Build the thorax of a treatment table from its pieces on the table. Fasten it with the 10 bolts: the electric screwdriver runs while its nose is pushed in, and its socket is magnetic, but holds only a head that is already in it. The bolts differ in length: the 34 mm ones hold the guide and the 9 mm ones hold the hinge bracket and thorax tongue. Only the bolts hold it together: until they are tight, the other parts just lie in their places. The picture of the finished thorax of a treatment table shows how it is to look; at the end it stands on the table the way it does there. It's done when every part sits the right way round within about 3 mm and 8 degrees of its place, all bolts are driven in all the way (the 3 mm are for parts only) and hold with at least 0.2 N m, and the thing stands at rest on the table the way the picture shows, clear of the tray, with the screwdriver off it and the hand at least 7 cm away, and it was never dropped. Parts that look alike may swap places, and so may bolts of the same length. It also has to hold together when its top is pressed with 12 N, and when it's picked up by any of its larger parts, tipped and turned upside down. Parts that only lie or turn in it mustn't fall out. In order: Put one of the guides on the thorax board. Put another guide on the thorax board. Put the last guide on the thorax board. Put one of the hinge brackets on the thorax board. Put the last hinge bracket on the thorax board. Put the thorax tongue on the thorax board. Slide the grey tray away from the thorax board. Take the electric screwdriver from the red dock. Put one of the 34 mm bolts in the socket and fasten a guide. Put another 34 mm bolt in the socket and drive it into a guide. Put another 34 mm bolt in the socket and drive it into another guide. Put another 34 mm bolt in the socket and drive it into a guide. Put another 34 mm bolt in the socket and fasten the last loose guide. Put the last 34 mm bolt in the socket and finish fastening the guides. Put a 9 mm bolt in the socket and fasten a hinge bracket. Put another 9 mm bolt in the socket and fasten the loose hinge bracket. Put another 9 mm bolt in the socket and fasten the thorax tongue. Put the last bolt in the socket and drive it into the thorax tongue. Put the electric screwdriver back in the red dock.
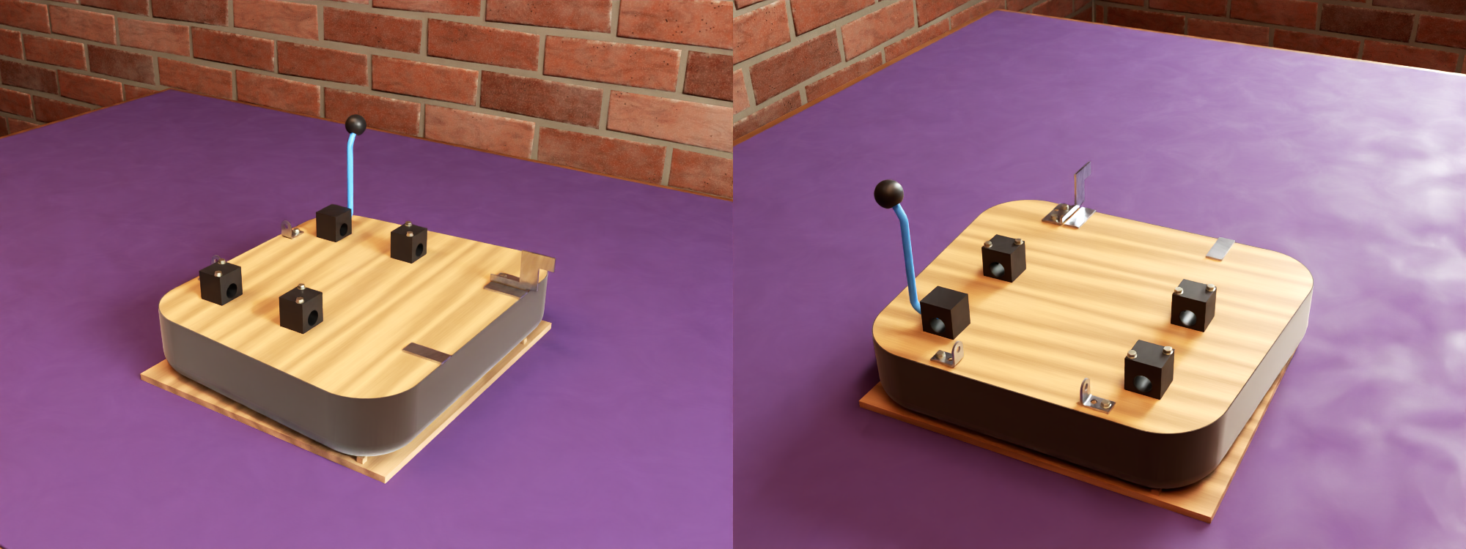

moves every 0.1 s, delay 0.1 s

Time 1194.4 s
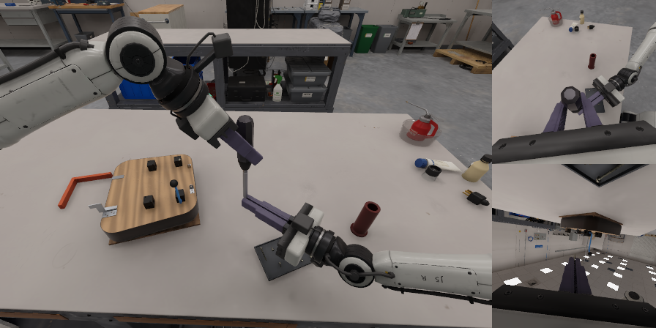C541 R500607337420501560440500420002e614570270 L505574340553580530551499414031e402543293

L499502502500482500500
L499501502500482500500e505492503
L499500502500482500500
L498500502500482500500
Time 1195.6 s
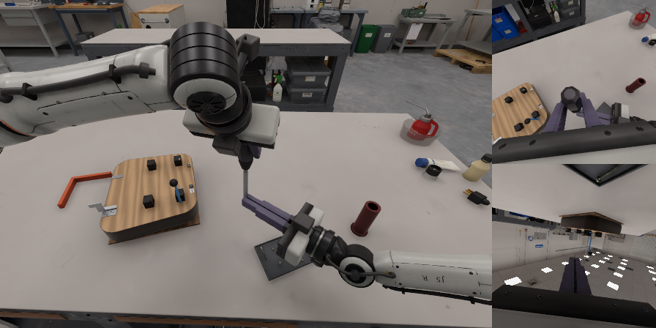C541 R500606337420501560440500420002e614570270 L501573342512579560598500480031e419533300

L497500500500482500500
L498501500500482500500
L499500500500489500500
L500500500500500500500
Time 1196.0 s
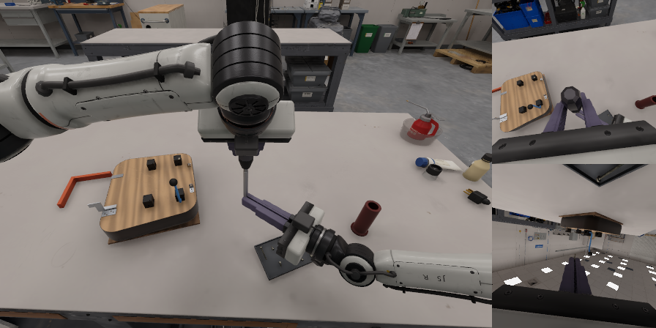C541 R500606337420501560440500420002e614570270 L500573342498579561600500504031e428531302

L500500500500505499500
hold
hold
hold
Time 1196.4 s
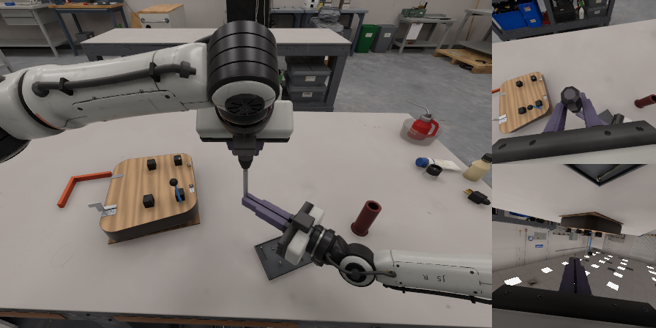C541 R500606337420501560440500420002e614570270 L500573342501579561600499500031e426532301

hold
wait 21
R500500500501500500514
R500500500501500500512
R499500499500500500500
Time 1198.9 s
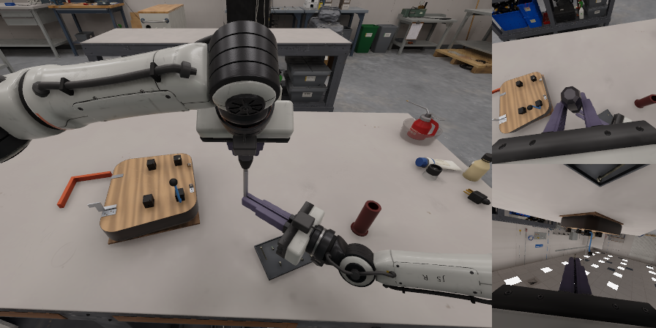C541 R500606337420500560440501420002e614570270 L500573342501579561600499499031e426532301

hold
R500499500 L500499500
L500498500500500500500
R502501499
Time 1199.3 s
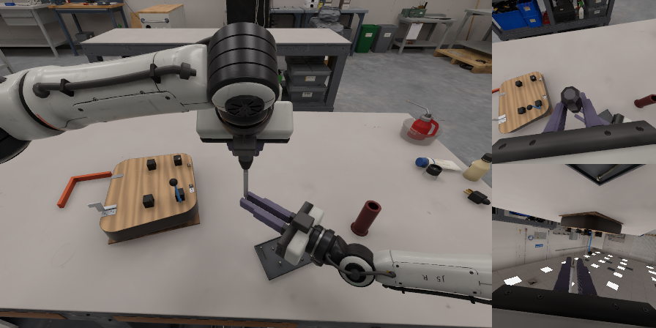C541 R499606337420500560440501420014e614570270 L500573342501579561600499500031e426532301

R503501498
R506501495 L499499501
R511502491498500499500 L496499505
R513504490496500497500 L489500512
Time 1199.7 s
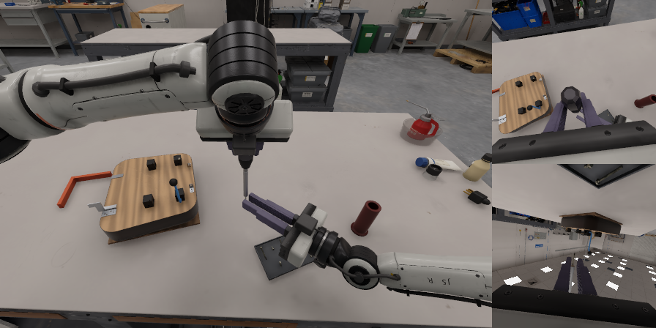C541 R502606335420502560440500420014e616569268 L500573343501579561600499499031e425532301

R511506492493500495500 L479499520
R507508494490501493500 L470499527
R503509496488501492500 L467500531
R501509496487500491500 L466500533
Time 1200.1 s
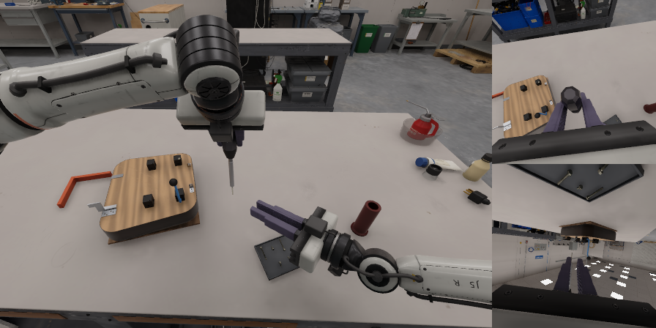C541 R506610332422518559439495421014e621564266 L488574354501579561600499499031e415534299

R500511496486500490500 L466500535
R500512496485502489500 L466500534500501500500e480501492
R501512497485502489500 L464501532
R502511497485503489508 L464501532
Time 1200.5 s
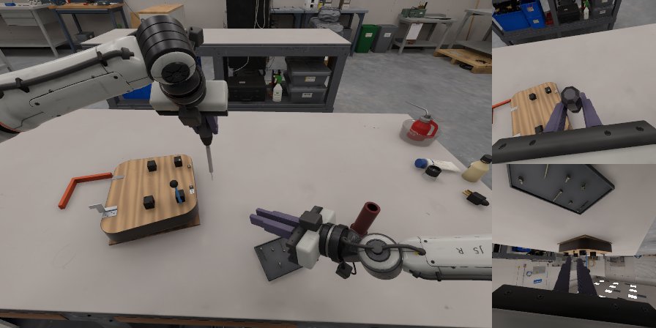C541 R506617331427542554436488424014e617550275 L472577370502580560600499498031e406538295

R503512496485503489500 L465501533
R504511496485503488515 L466499533
R504511494485504488500 L465501533
R503510494486504488500 L465501534
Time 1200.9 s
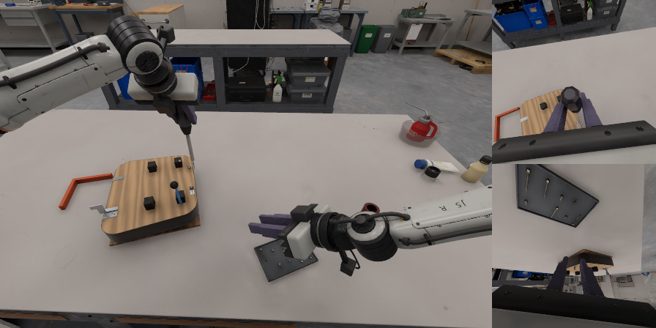C541 R507622329439565545430482431029e604528285 L456578385502580560600499498031e403540293

R503510495486504488500 L466500535
R504509496487505489500e454463506 L470499531
R503508496489504490500e465477501 L477498525e506498503
R502507496490504491500e472484501 L482497522
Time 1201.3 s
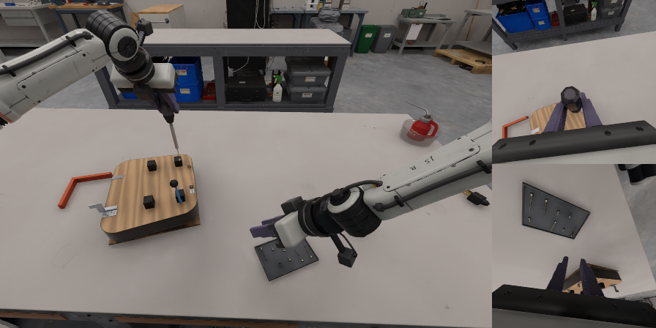C541 R509623327453581535423482438029e586510289 L443576398502580560600499498031e405538294

R502505496491504491500e474487503 L487495516
R503507496491504491500e476490503 L492499509
R502506496492503493500e479493502 L496505505501501500500
R501504496494502495500e486495501 L499516502
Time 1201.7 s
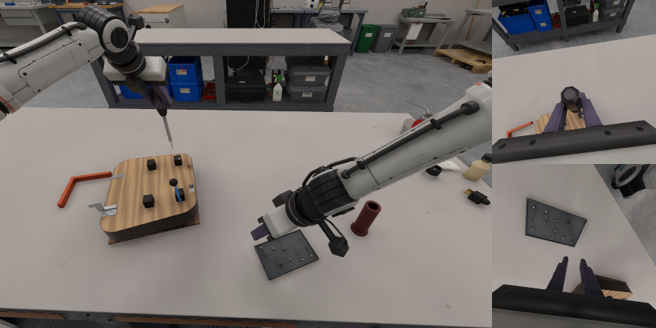C541 R510626325466590526418484445029e576506290 L438577404502579561600499498031e407537295

L500519500
R500500499 L500510499
hold
L500498499
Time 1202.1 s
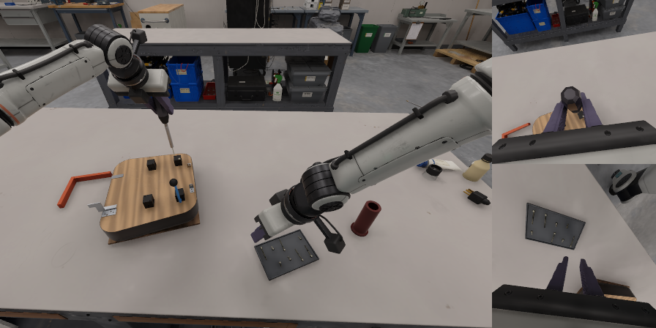C541 R510627325468592524417485446029e574506290 L438582404502579561600499498031e406540295

hold
hold
hold
hold
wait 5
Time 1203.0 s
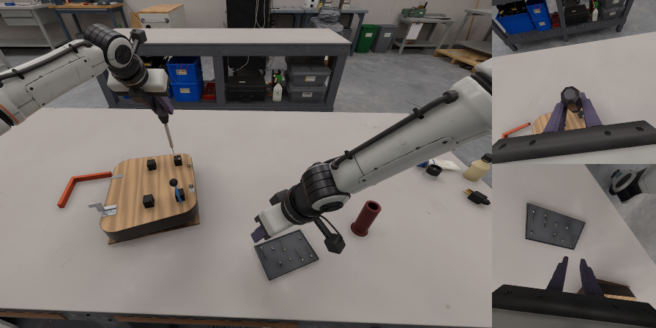C541 R510627325468592524417485446029e574506290 L438582404502579561600499498031e406540295

hold
hold
hold
hold
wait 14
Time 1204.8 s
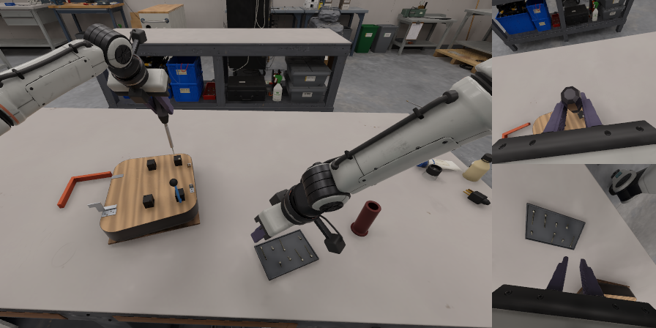C541 R510627325468592524417485446029e574506290 L438582404502579561600499498031e406540295

hold
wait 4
R500500499499500499500 L501500499
R500501499498501498500e499502501 L501502499
R501503499496502495500e501508503 L500503500
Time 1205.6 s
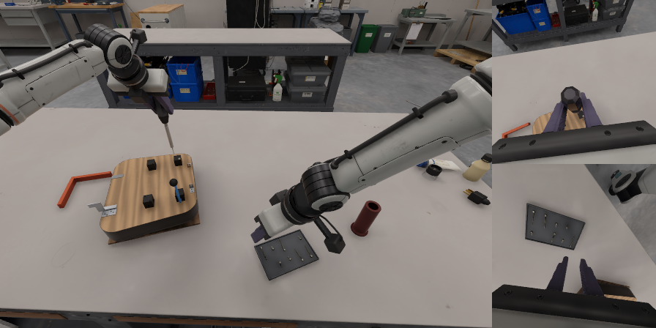C541 R510627325469592523417485446029e574506290 L438582404502579561600499498031e406540295

R503506497493504492500e501514506 L501502501
R503507495490505489500e501520509 L501502501
R503507494489505488500e498525511 L501502501
R504509494489505488500e494526510 L500502501
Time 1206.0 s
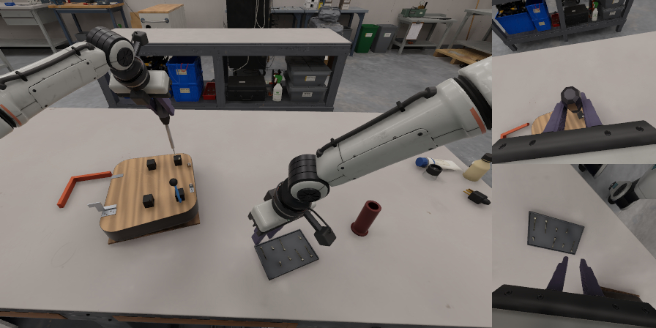C541 R511629323483598513412491453029e574514294 L438584404502579561600499498031e406541295

R504510495491505489500e489525509 L500503500
R502513497493503491500e491524508 L500504499
R501516499496502494500e494524507 L500505499
R501515500 L500506499
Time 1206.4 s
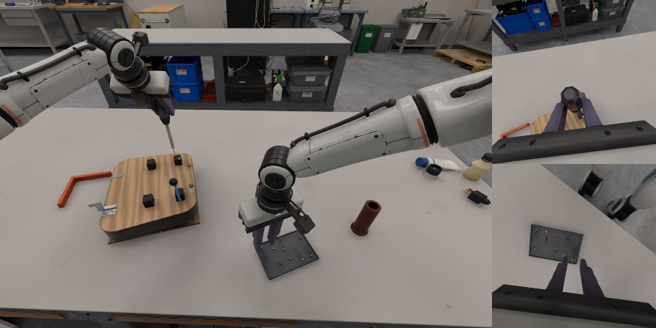C541 R512635322498600501409499459029e570526298 L439584404502579561600499498031e406541295

R501510501500501499500e502513502 L500507499499500500500
hold
R500501501500500500500 L499506500
hold
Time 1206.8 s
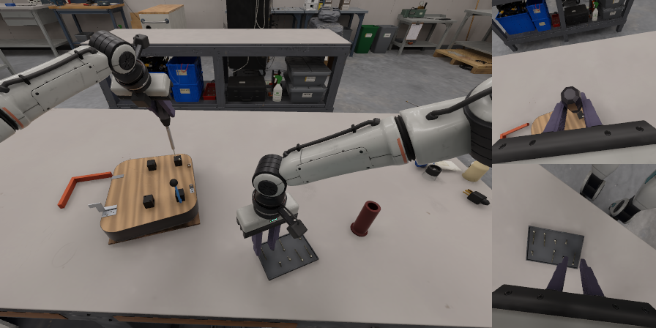C541 R512639322500600500408500460029e570530298 L438586404502580561600499498031e406542295

hold
hold
hold
hold
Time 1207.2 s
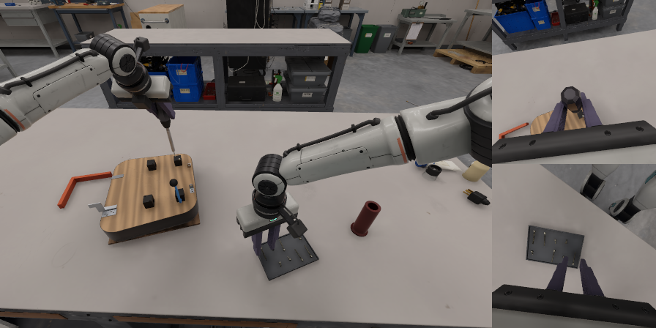C541 R512639322500600500408500460029e571529298 L438586404502580561600499498031e406542295

hold
hold
hold
hold
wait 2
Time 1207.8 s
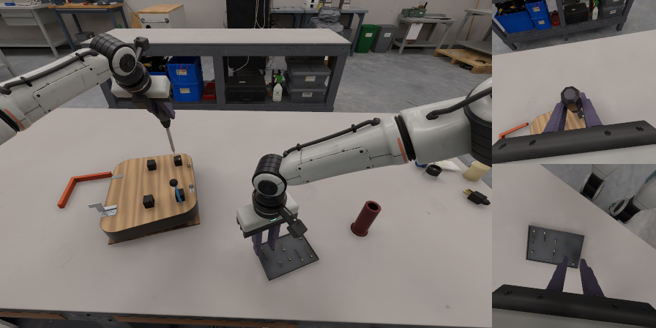C541 R512639322500600500408500460029e571529298 L438586404502580561600499498031e406542295

hold
hold
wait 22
R500500500500500500480
R500501500500500501500 L500502499
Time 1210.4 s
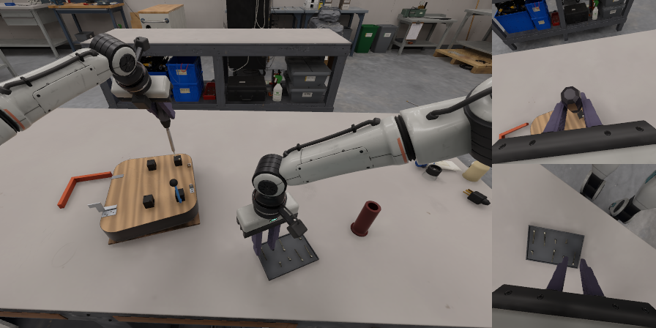C541 R512639322500600500408500460029e571529298 L438586404502580561600499498031e406542295

R501502499 L500506499
R501503499499501503500 L500509499
R500505500498501505500 L500509499
R500506500497501507500 L500508499
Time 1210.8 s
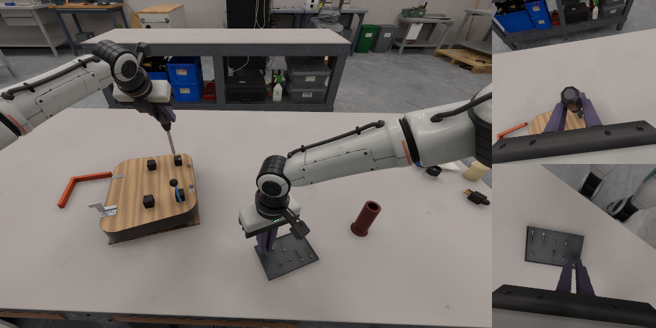C541 R512640322495600499408495461009e574531298 L438590404502579561600499498031e405544295

R500507499497502507500 L500506500
R500507500498502505500 L500505500
R500507501498501503500 L500507500
R501506501 L500508500
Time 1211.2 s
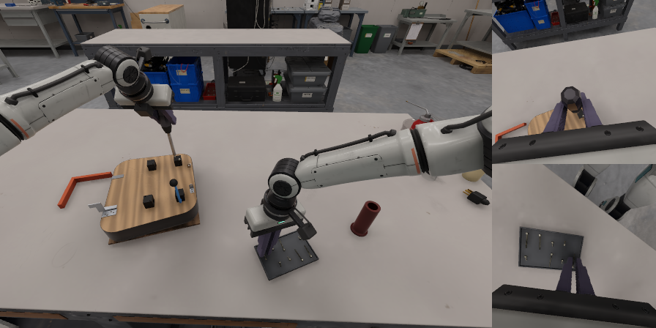C541 R512643322487599495408486464009e578536298 L438591404502579561600499498031e406545295

R500505500500500501500
R501503501
R502502502
R502501502 L500507500
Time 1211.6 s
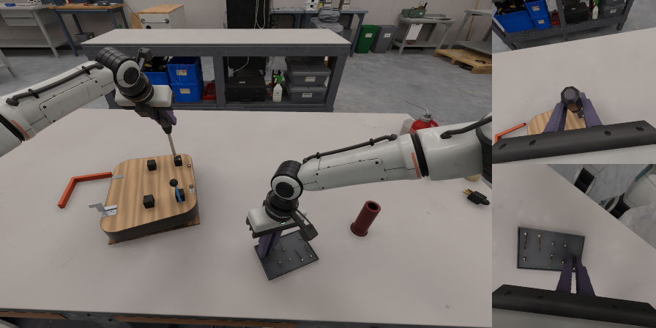C541 R513645322487599495408486464009e579537298 L438591404502579561600499498031e406545295

R502501501
R502501501500500499500
R501501501501500498500 L500507499
R501502501501500496500
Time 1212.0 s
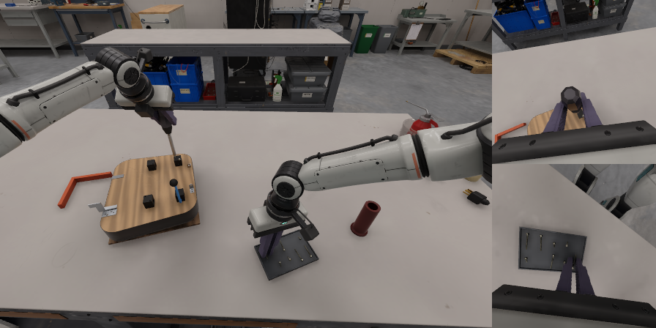C541 R513645322488599496408487464009e579537298 L438592404502579561600500498031e405545295

R501502500502500495500 L500506500
R500502500502500494500e490500502
R500502500502500493500 L501506500
R499501500502500495500e491502502
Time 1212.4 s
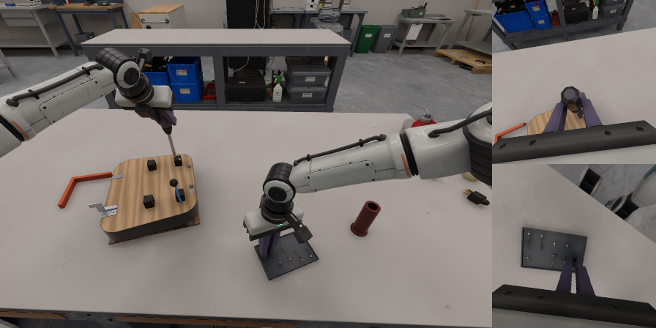C541 R514645322497600499407497463009e573536299 L438592404502579561600500498031e405545295

R499501501501500497500
L501507500
L501508500
hold
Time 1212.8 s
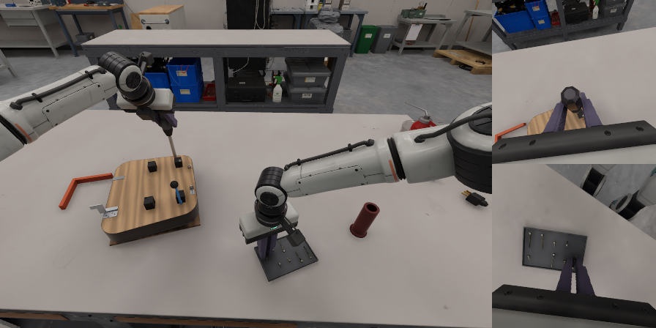C541 R513647323500600500407500463009e572538299 L438594404502579561600500498031e406546295

R500501500500500500491
hold
hold
hold
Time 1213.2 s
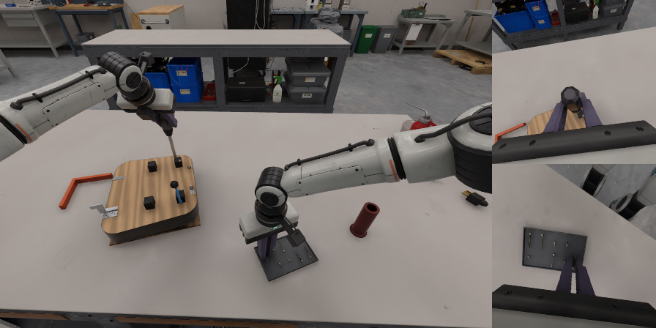C541 R513647323500600500407500463008e572538299 L438594404502579561600500498031e406546295

hold
hold
hold
hold
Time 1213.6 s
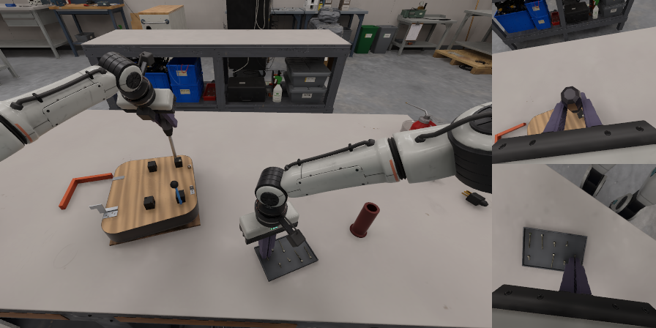C541 R513647322500600500407500463002e572538299 L438594404502579561600500498031e406546295

hold
hold
hold
hold
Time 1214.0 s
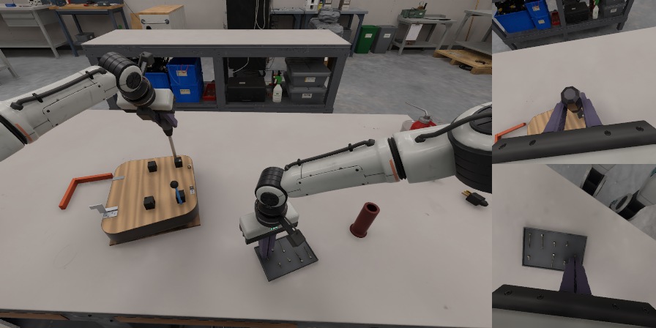C541 R513647322500600500407500463002e572538299 L438594404502579561600500498031e406546295

hold
hold
hold
hold
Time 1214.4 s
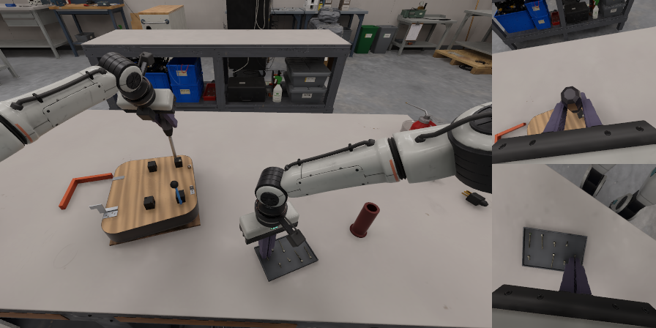C541 R513647322500600500407500463002e572538299 L438594404502579561600500498031e406546295

hold
hold
hold
hold
